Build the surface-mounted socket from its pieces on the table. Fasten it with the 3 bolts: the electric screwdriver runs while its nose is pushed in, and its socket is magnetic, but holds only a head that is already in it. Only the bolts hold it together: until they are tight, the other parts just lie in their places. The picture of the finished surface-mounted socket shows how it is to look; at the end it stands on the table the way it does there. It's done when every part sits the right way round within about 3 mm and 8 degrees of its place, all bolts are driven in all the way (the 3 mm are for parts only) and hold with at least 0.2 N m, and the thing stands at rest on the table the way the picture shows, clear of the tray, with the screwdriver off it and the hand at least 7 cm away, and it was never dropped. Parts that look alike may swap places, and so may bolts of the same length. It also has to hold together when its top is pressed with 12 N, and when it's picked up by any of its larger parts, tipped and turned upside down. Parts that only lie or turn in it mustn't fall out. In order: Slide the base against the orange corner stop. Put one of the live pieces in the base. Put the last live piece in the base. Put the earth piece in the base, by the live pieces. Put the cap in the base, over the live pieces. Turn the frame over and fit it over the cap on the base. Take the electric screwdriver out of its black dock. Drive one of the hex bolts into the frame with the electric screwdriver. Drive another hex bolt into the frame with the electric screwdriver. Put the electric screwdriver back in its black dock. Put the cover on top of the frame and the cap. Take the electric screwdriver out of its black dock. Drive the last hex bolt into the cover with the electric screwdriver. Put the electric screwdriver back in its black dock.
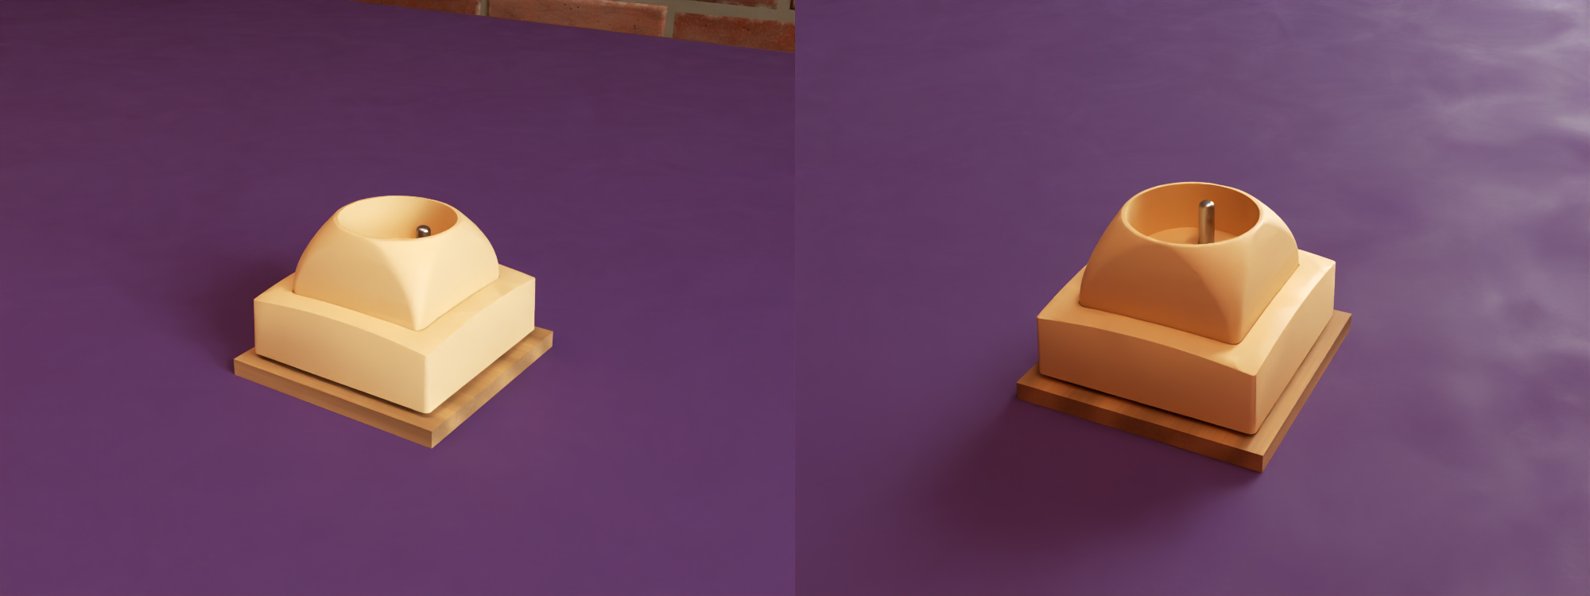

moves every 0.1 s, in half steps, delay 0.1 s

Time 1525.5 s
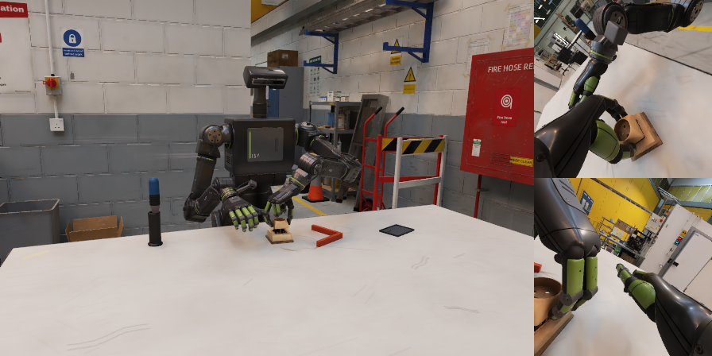C511 R488605551534586463527454416000t565596580i523581605m505584611r486579606l469568591e427614642 L511603573502600496597499525046t515484624i524422625m507423625r490458558l479459553e581566635

L501504502
L501502502
L501504502
L501504502
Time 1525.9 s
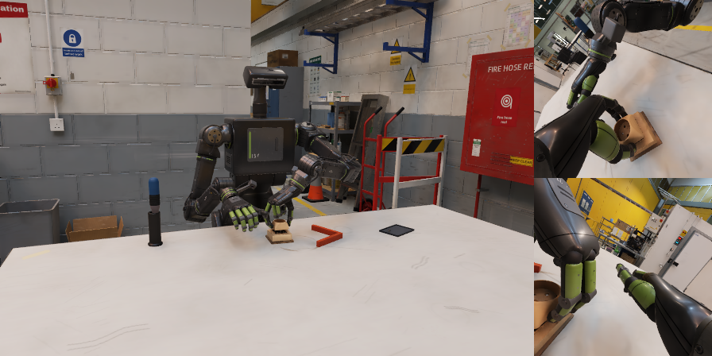C511 R488605551534586463527454416000t565596580i523581605m505584611r486579606l469568591e427614642 L511604573502600496597499525046t515484624i524422625m507423625r490458558l479459553e581567635

L499506503
L499506503
L501504502
L501502502
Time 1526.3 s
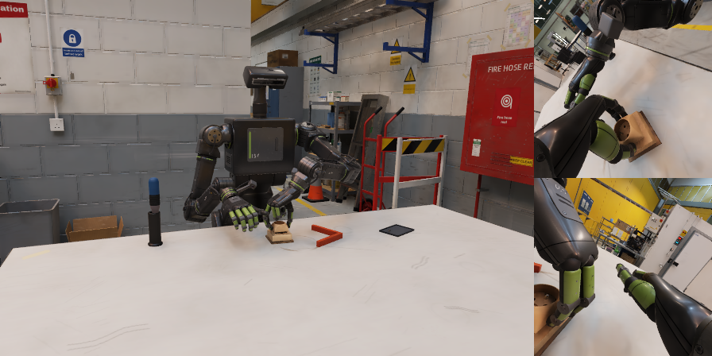C511 R488605551534586463527454416000t565596580i523581605m505584611r486579606l469568591e427614642 L511606573503600496597499525046t515484624i524422625m507423625r490458558l479459553e580568636

L501502502
hold
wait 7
Lt501494499
hold
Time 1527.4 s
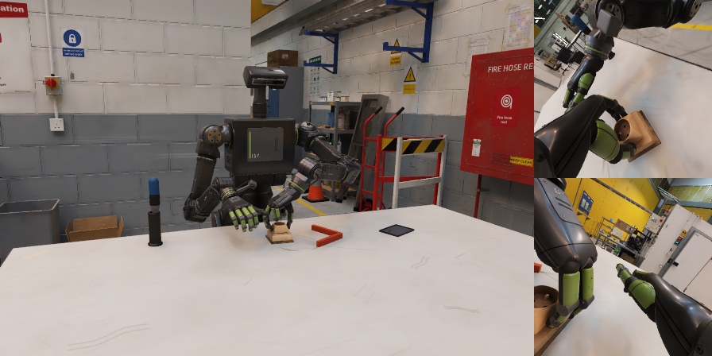C511 R488605551534586463527454416000t565596580i523581605m505584611r486579606l469568591e427614642 L511606573503600496597499525046t515484624i524422625m507423625r490458558l479459553e580568636

hold
hold
Lt500494500
hold
hold
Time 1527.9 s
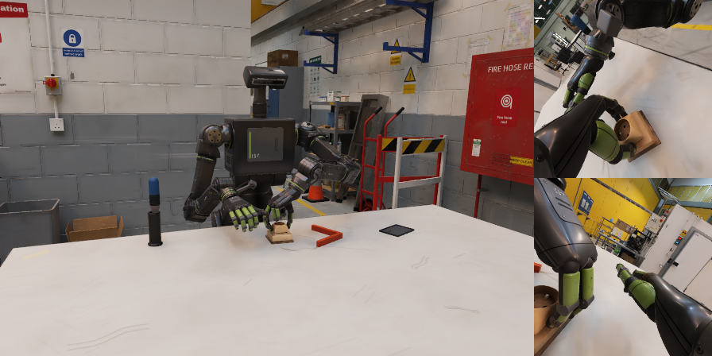C511 R488605551534586463527454416000t565596580i523581605m505584611r486579606l469568591e427614642 L511606573503600496597499525046t516484625i524422625m507423625r490458558l479459553e580568636

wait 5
Lt499494499
hold
hold
Lt500494499
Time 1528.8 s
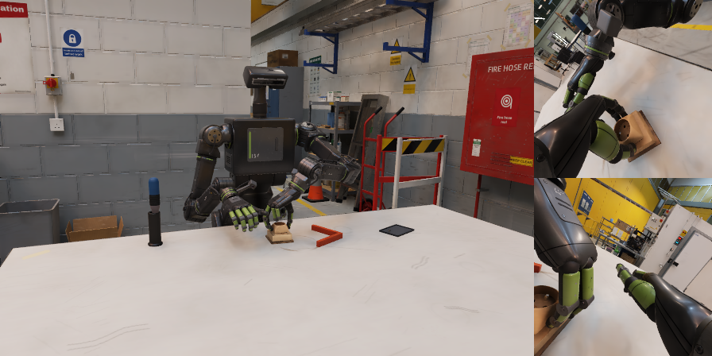C511 R488605551534586463527454416000t565596580i523581605m505584611r486579606l469568591e427614642 L511606573503600496597499525046t515484624i524422625m507423625r490458558l479459553e580568636

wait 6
Lt501494500
hold
hold
hold
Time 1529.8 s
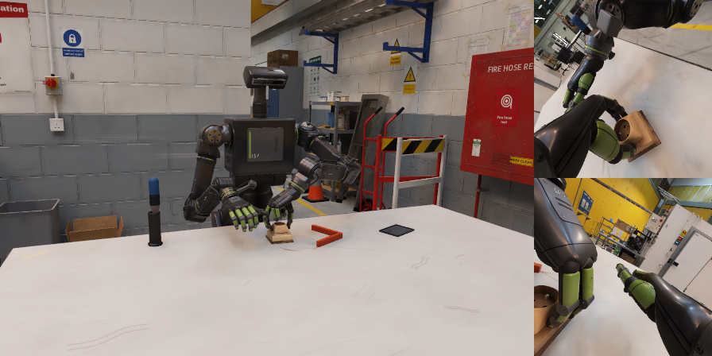C511 R488605551534586463527454416000t565596580i523581605m505584611r486579606l469568591e427614642 L511606573503600496597499525046t515484625i524422625m507423625r490458558l479459553e580568636

Lt500494499
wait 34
Lt499494499
hold
hold
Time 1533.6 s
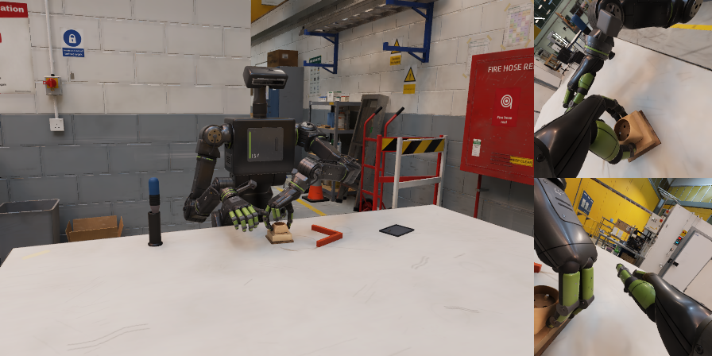C511 R488605551534586463527454416000t565596580i523581605m505584611r486579606l469568591e427614642 L511606573503600496597499525046t515484624i524422625m507423625r490458558l479459553e580568636

Lt500494500
hold
Lt501494500
hold
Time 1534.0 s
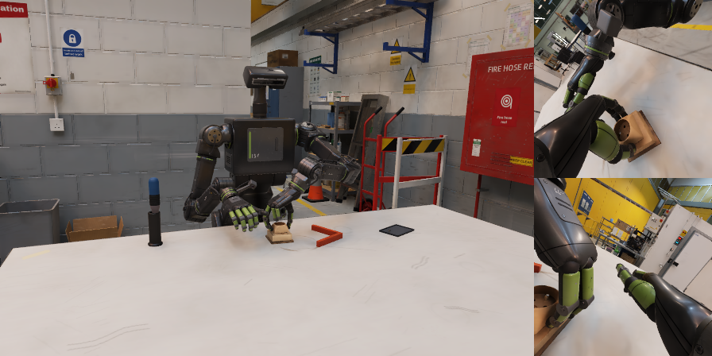C511 R488605551534586463527454416000t565596580i523581605m505584611r486579606l469568591e427614642 L511606573503600496597499525046t515484625i524422625m507423625r490458558l479459553e580568636

hold
hold
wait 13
L501498504498500501500
L501500504t500495499i500502500
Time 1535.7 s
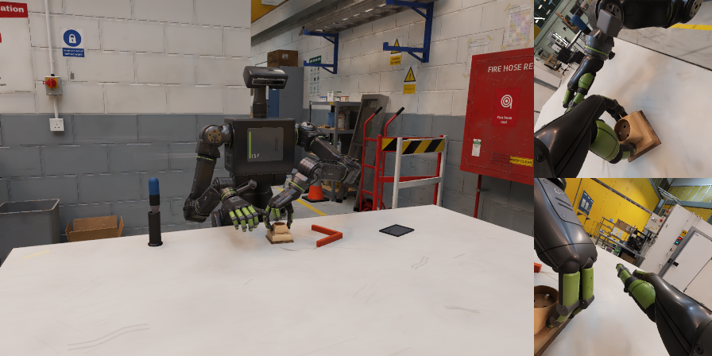C511 R488605551534586463527454416000t565596580i523581605m505584611r486579606l469568591e427614642 L511606573502600496597499525046t515484625i524422625m507423625r490458558l479459553e580568636

L501502504498498501500r500500501
L501502502
L501500502500498500500m499503499l500500501
L501500502500496500500
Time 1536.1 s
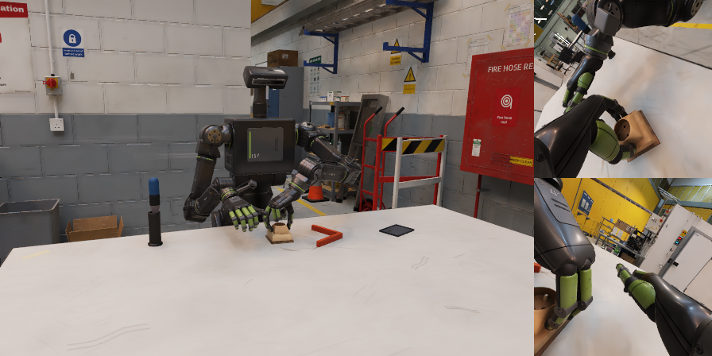C511 R488605551534586463527454416000t565596580i523581605m505584611r486579606l469568591e427614642 L511607573502600495597499526047t515484624i524422625m507423625r490458559l479459553e581568636

L501500502500494500500
Li500501500r500501500
L503500501500502500500
L503498501498506501500t501495500
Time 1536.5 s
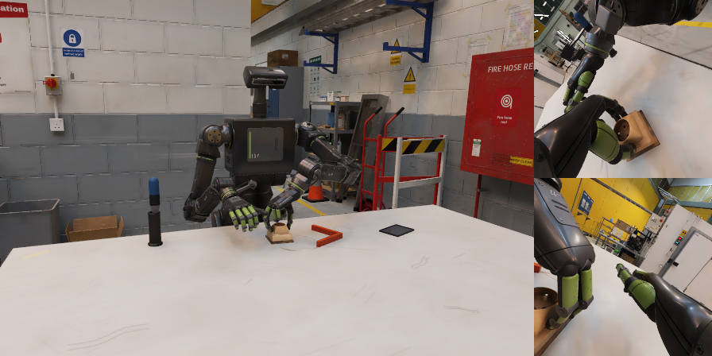C511 R488605551534586463527454416000t565596580i523581605m505584611r486579606l469568591e427614642 L511607573502600495596499528047t515484624i524422625m506423625r490458559l479459554e581569637

L501498504498508501500
L500498504500508500500
hold
L500498500500498500500i500502500
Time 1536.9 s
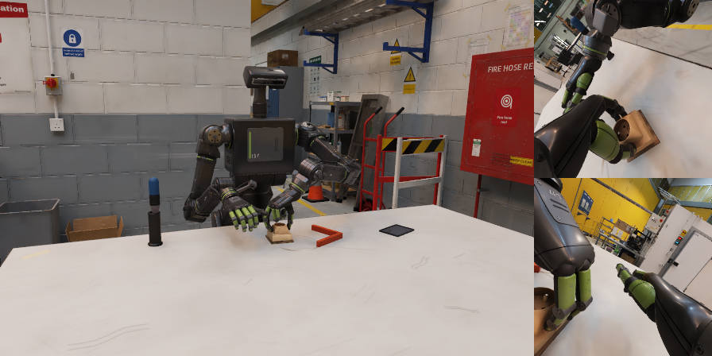C511 R488605551534587463527454416000t565596580i523581605m505584611r486579606l469568591e427614642 L511607573502600495597499523047t515484624i524422625m506423625r490459559l479459554e581569636

hold
L503500501500500500500m501503500
L503500501500498500500
L503500501500494500500t499495500
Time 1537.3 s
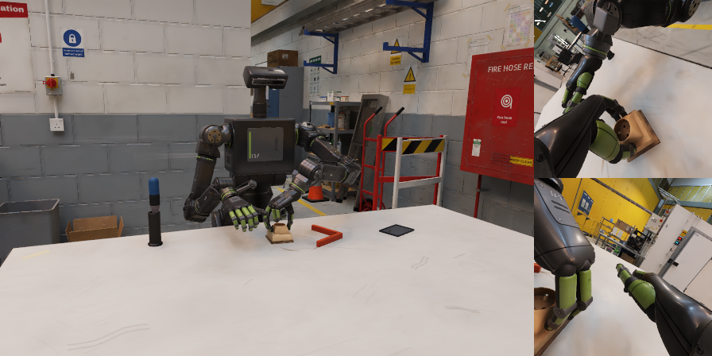C511 R488605551534586463527454416000t565596580i523581605m505584611r486579606l469568591e427614642 L511607573502600495597499524047t516484624i524422626m507423625r490459559l479459554e581569636

L501500504500494500500m500503499
Li499502500
L501500502500502500500t501495499
L501500502500506500500
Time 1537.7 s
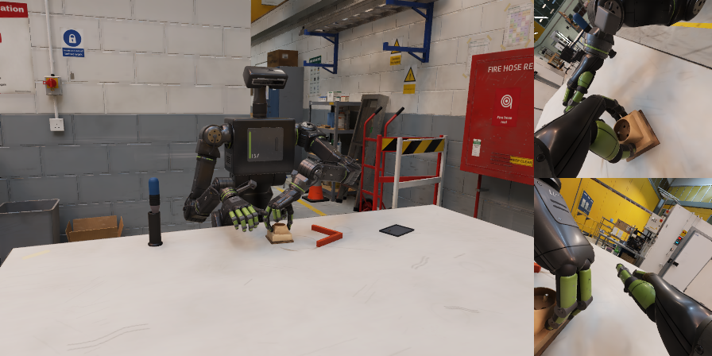C511 R488605551534586463527454416000t565596580i523581605m505584611r486579606l469568591e427614642 L511607573502600495596500526047t515484625i523422626m507423625r490459559l479459554e581569637

hold
L501500502500500500500
hold
hold
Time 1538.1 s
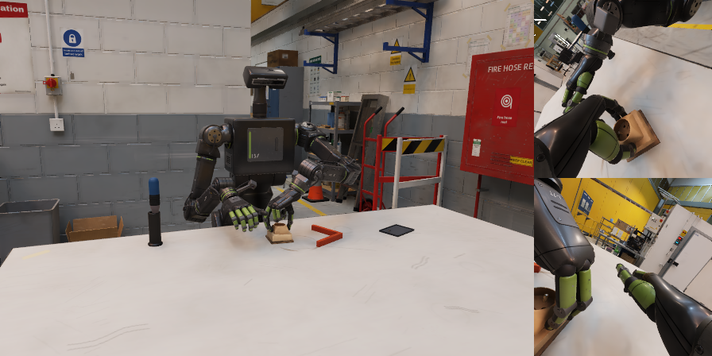C511 R488605551534586463527454416000t565596580i523581605m505584611r486579606l469568591e427614642 L511607573502600495597500525047t515484624i523422626m507423625r490459559l479459554e581569636

hold
hold
hold
hold
Lt500495500
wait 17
Lt499495500i500502500
hold
Lt499495499
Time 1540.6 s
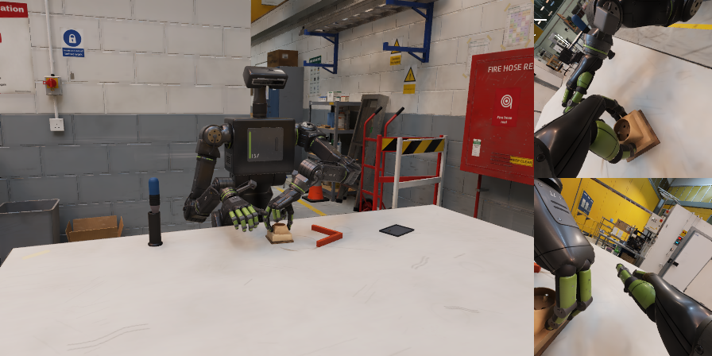C511 R488605551534586463527454416000t565596580i523581605m505584611r486579606l469568591e427614642 L511607573502600495597500525047t515484625i523422626m507423625r490459559l479459554e581569637

hold
hold
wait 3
Lt500495500
hold
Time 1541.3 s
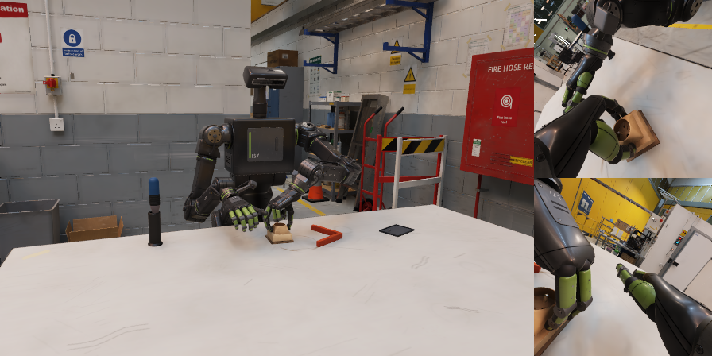C511 R488605551534586463527454416000t565596580i523581605m505584611r486579606l469568591e427614642 L511607573502600495597500525047t515484624i523422626m507423625r490459559l479459554e581569637

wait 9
Lm500502500
hold
hold
hold
hold
hold
hold
Lt501496500
hold
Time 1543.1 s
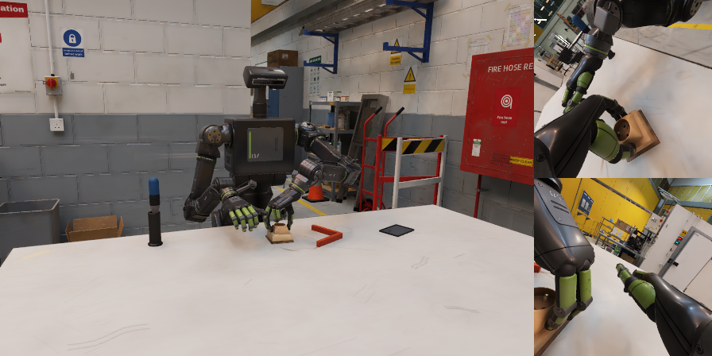C511 R488605551534586463527454416000t565596580i523581605m505584611r486579606l469568591e427614642 L512607573502600495597500525047t515484624i523422626m507423625r490459559l479459554e581569637

hold
Lt500495499
Lm499503500
hold
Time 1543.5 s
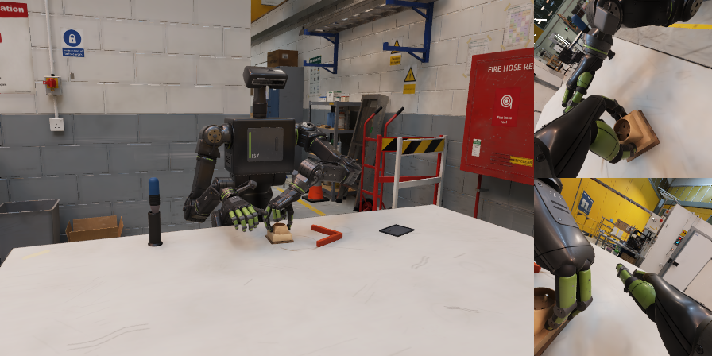C511 R488605551534586463527454416000t565596580i523581605m505584611r486579606l469568591e427614642 L512607573502600495597500525047t515484624i523422626m507423625r490459559l479459554e581569637

hold
Lt500497500m500502500
Lt500499500i500501500m500501500
Lt500502500i500498500m500498500
Lt500504500i500496500m500496500
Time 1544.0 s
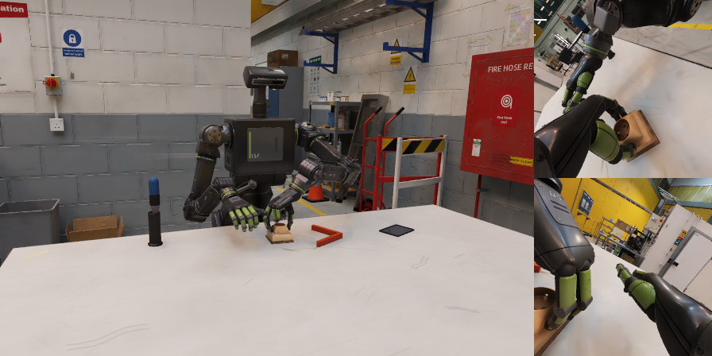C511 R488605551534586463527454416000t565596580i523581605m505584611r486579606l469568591e427614642 L511607573502600495597500525047t515485624i523422626m506423625r490459559l479459554e581569637

Lt500507500i500493500m500493500r500500501
Lt500507500i500491500m500493500r500501503l500500502
Lr500501505l500500503
Li500498500m500496500r500501505
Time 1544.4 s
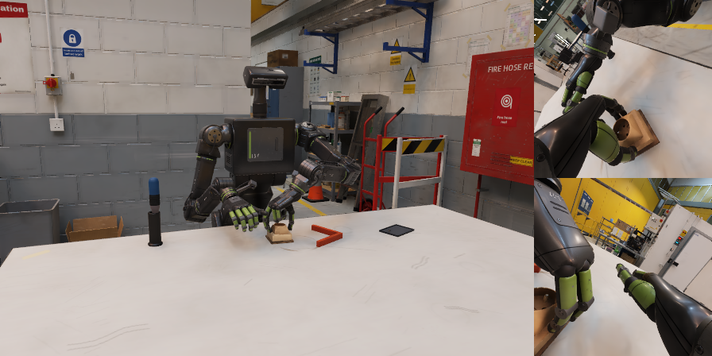C511 R488605551534587463527454416000t565596580i523581605m505584611r486579606l469568591e427614642 L512608573502600495597500525062t515491624i523414626m506415625r490459561l478460555e581569637

Li500501500m500499500r500500502
Lr500500502l500500502
Ll501501503
hold
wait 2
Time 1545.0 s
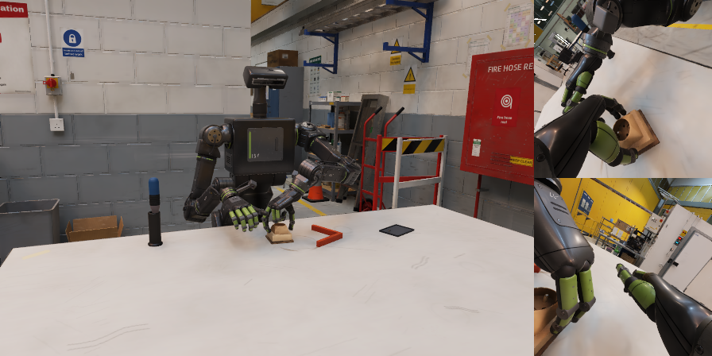C511 R488605551534586463527454416000t565596580i523581605m505584611r486579606l469568591e427614642 L512608573502600495597499525064t515493624i523413626m506414625r490460566l479460560e581569637

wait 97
L503496503
L505494502
L506494504
L506496504
L506498504
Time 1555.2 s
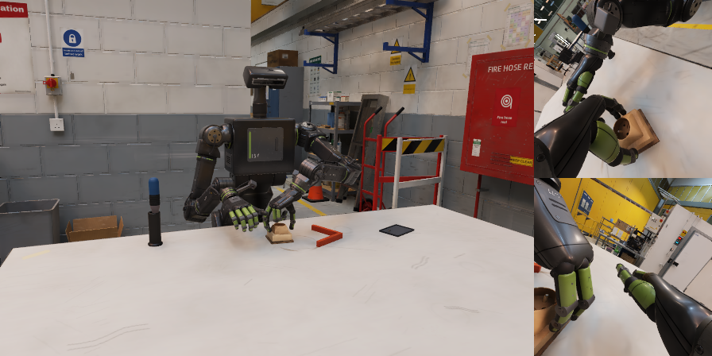C511 R488605551534586463527454416000t565596580i523581605m505584611r486579606l469568591e427614642 L512607573502600495597499525064t515493624i523413626m506414625r490460566l479460560e582569637

L505498502
L505498502
hold
L503498503
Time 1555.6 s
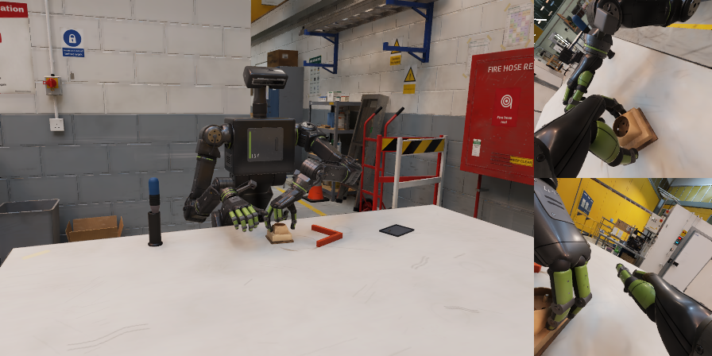C511 R488605551534586463527454416000t565596580i523581605m505584611r486579606l469568591e427614642 L513607573502600495597500525065t515493624i523413626m506414625r490460566l479460560e582569637

Le506494500
L503498503
L503496503
L503496503i500501499
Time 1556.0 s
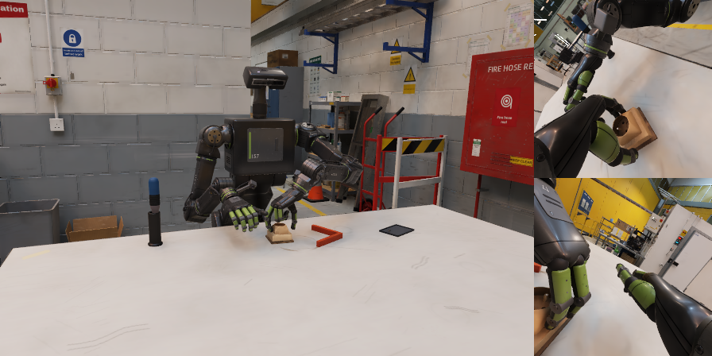C511 R488605551534587463527454416000t565596580i523581605m505584611r486579606l469568591e427614642 L514607573502600495597500525065t515493624i523413626m506413625r490460566l479460560e583568637

Li500502499
hold
hold
hold
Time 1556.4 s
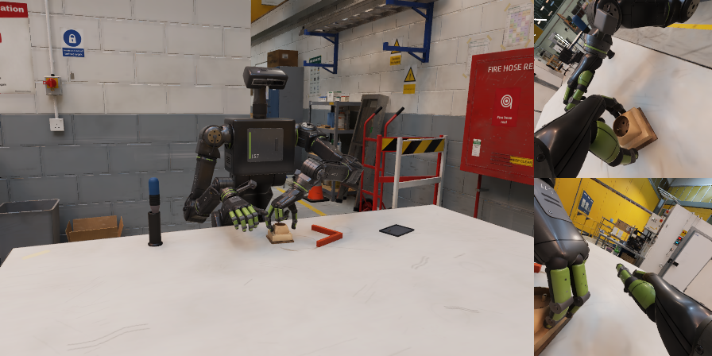C511 R488605551534586463527454416000t565596580i523581605m505584611r486579606l469568591e427614642 L514607574502600495597499525064t515493624i524414625m506413625r490460566l479460560e583568637

hold
Li501501501
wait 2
Li500502500
hold
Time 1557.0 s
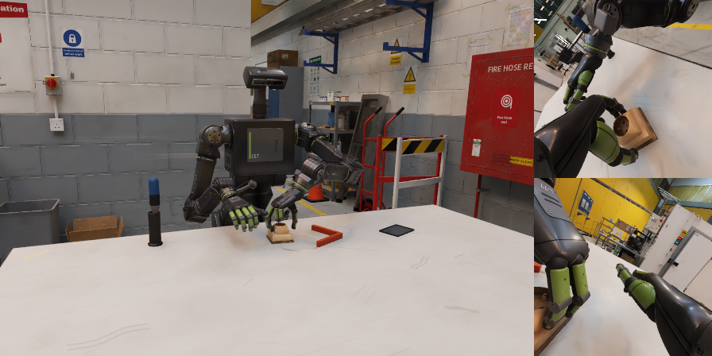C511 R488605551534587463527454416000t565596580i523581605m505584611r486579606l469568591e427614642 L514607573502600495597500525064t515493624i524414626m506413625r490460566l479460560e583568637

hold
Li499501500
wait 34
Li500501499
hold
hold
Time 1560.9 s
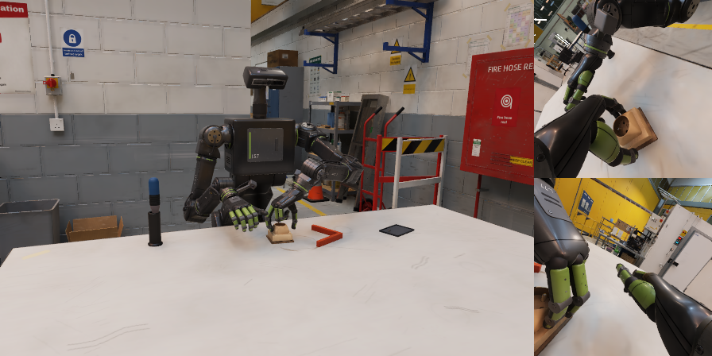C511 R488605551534586463527454416000t565596580i523581605m505584611r486579606l469568591e427614642 L514607574502600495597499525064t515493624i524414625m506413625r490460566l479460560e583568637

Li500501500
hold
Li500501501
hold
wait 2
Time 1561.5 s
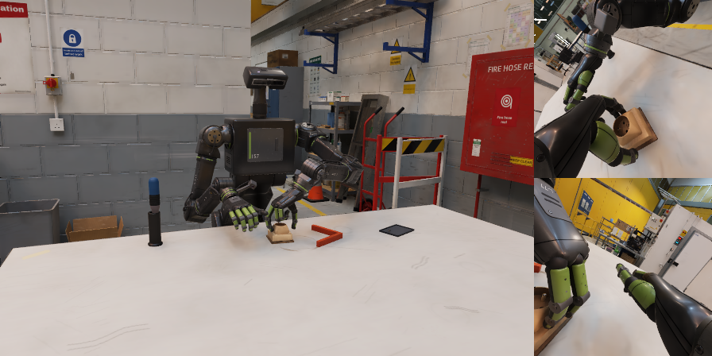C511 R488605551534586463527454416000t565596580i523581605m505584611r486579606l469568591e427614642 L514607574502600495597499525064t515493624i524414625m506413625r490460566l479460560e583568637

hold
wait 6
L498498501
L496494500
L496488500
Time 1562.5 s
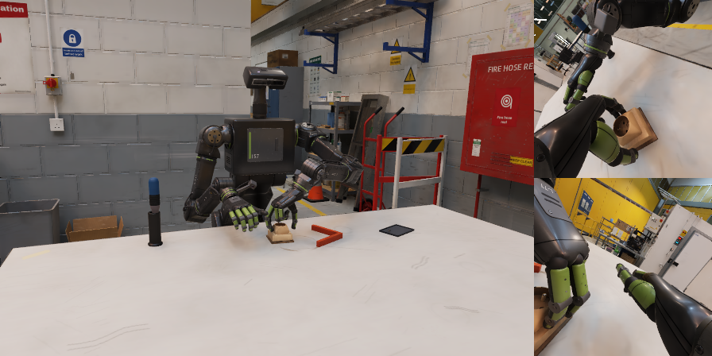C511 R488605551534586463527454416000t565596580i523581605m505584611r486579606l469568591e427614642 L514607573502600495597500525064t515493624i524414625m506414625r490460566l479460560e583568637

L496478501i500499500
L494470502
L500462504
L511456507
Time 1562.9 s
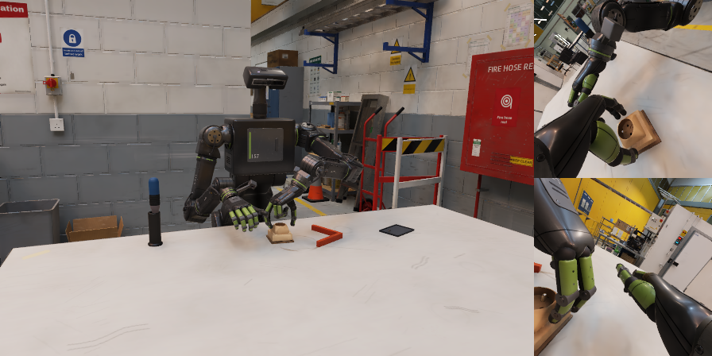C511 R488605551534586463527454416000t565596580i523581605m505584611r486579606l469568591e427614642 L513602573502600495597500525064t515493624i524414626m506414625r490460566l479460560e583565636

L524456508
L540462511
L552468515
L559472516
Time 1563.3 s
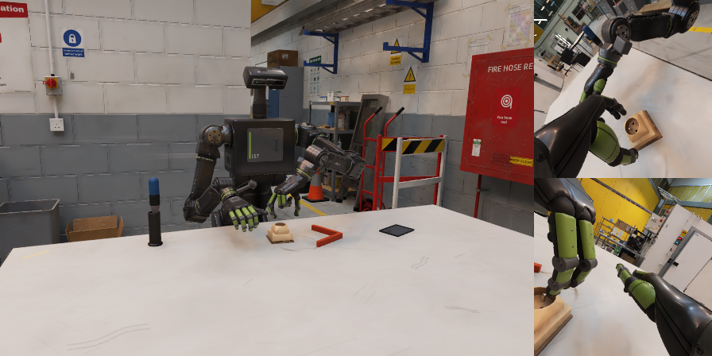C511 R488605551534586463527454416000t565596580i523581605m505584611r486579606l469568591e427614642 L519594575502600495597500525064t515493624i524414626m506414625r490460566l479460560e588562638

L554478514
L540484511
L522490509
L508494505
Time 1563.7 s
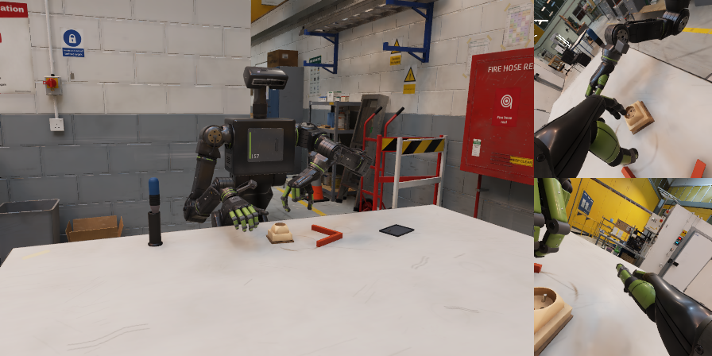C511 R488605551534587463527454416000t565596580i523581605m505584611r486579606l469568591e427614642 L529590577502600495597500525064t515493624i524414626m506414625r490460566l479460560e594561642

hold
hold
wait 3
R503498501497498503500
R509496501492496507500
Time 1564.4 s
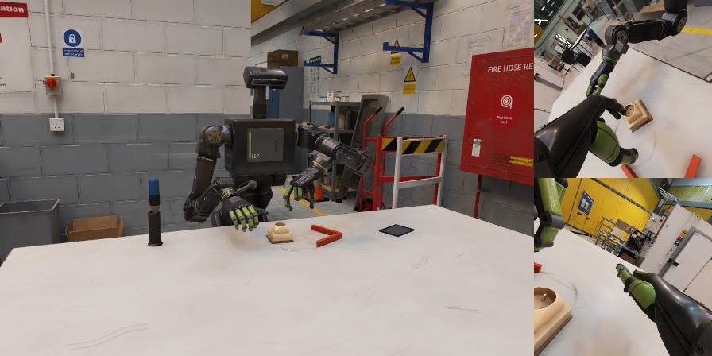C511 R488605551534587463527453416000t565596580i523581605m505584611r486579606l469568591e427614642 L530589577502600495597500525064t515493624i524414626m506414625r490460566l479460560e594561642

R515496499485492512500
R519496499478486517500
R523496498475484520500
R523496498473484521500
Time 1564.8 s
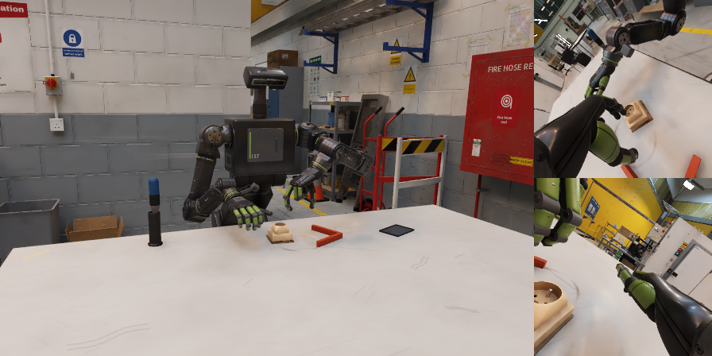C511 R491605550528585455538447425000t565596580i523581605m505584611r486579606l469568591e425613641 L530589577502600495597500525064t515493624i524414626m506414625r490460566l479460560e594561642

R522496496473484521500
R522498496473484521500
R525496497473484521500
R525496497473484521500
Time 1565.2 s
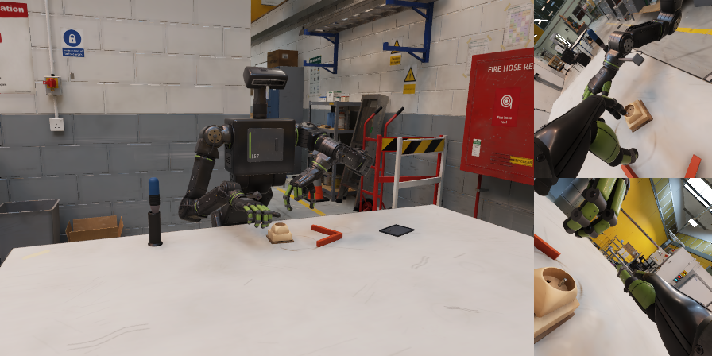C511 R496604548522578442555441441000t565596580i523581605m505584611r486579606l469568591e422612638 L530589577502600495597500525064t515493624i524414626m506414625r490460566l479460560e594561642

R525496497473484521500
R525496499473484521500
R523498498472484521500
R522498496473482521500
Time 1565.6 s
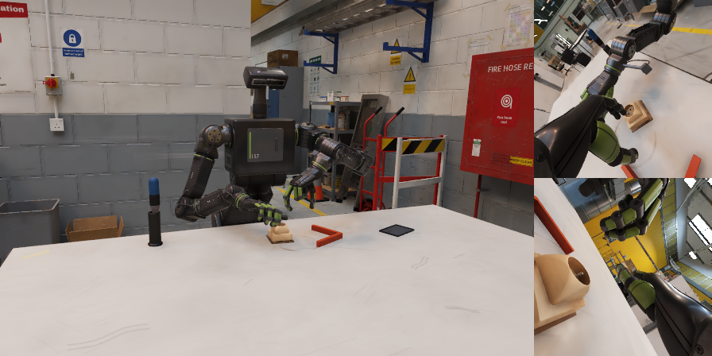C511 R501603547518568429571441461000t565596580i523581605m505584611r486579606l469568591e419609634 L530590577502600495597500525064t515493624i524414626m506414625r490460566l479460560e594561642

R522498496475484520500
R520498497477486517500
R516498498481488513500
R513498500487492511500
